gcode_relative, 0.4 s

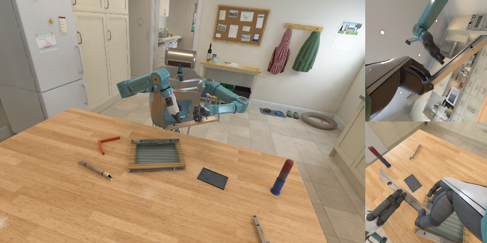R 610 -97 1066, -36 60 -71, 84 -13 -53, 25, tips 17 19 107, 17 74 107, 7 43 75. L 623 -9 1039, 90 -33 -28, -9 49 -87, 8, tips 15 -36 124, 24 -59 125, 6 -59 125. Base. Camera 1419 -347 1501, -83 27 -48, 25 96 10

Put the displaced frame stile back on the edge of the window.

T1 G91 G1 X0.0 Y0.0 Z0.0 A0.0 B0.0 C0.0 S25.1
T2 G91 G1 X-15.9 Y-24.6 Z-40.5 A6.6 B3.9 C3.7 S0.0
